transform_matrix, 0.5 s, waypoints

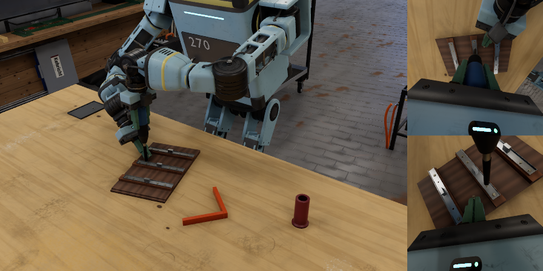R 406 -56 25, 6 71 -70, 100 -9 0, 2. L 441 -25 178, 0 -1 -100, -100 0 0, 35. Base. Camera 1262 930 836, -66 -56 -50, -63 78 -3
right matrix: 0.061 0.996 0.065 0.406 0.698 -0.089 0.711 -0.056 0.714 0.002 -0.700 0.025; gripper: 0.002
left matrix: -0.001 -1.000 -0.001 0.441 -1.000 0.001 -0.008 -0.025 0.008 0.001 -1.000 0.178; gripper: 0.035
base: 0.000 0.000 0.000

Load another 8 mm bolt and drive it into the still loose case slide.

right matrix: 0.066 0.996 0.062 0.405 0.704 -0.091 0.704 -0.057 0.707 -0.003 -0.707 0.020; gripper: 0.000
left matrix: -0.001 -1.000 -0.001 0.441 -1.000 0.001 -0.008 -0.024 0.008 0.001 -1.000 0.184; gripper: 0.000
